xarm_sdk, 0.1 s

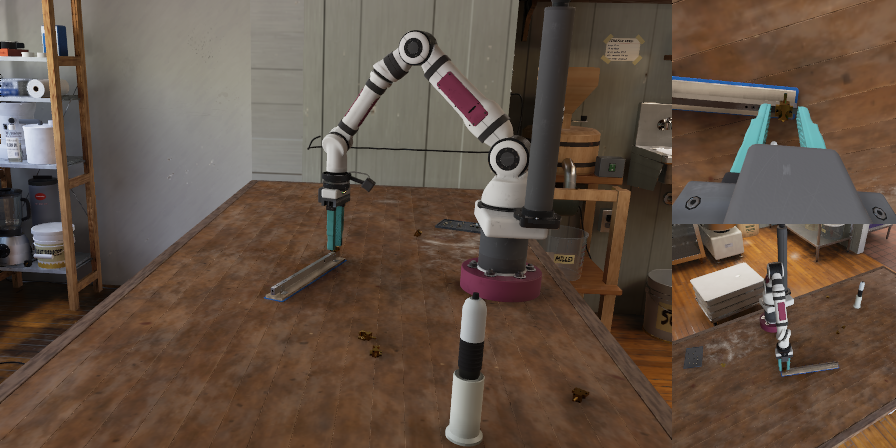R 375 -133 46, 0 0 -100, -34 -94 0, 29. Camera 251 1308 470, 8 -96 -25, -100 -9 2
arm.set_servo_cartesian([375.5, -133.2, 45.7, 180.0, -0.1, -20.1])
arm.set_gripper_position(310)

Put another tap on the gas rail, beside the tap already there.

arm.set_servo_cartesian([372.9, -136.3, 65.7, 180.0, -0.1, -20.6])
arm.set_gripper_position(385)
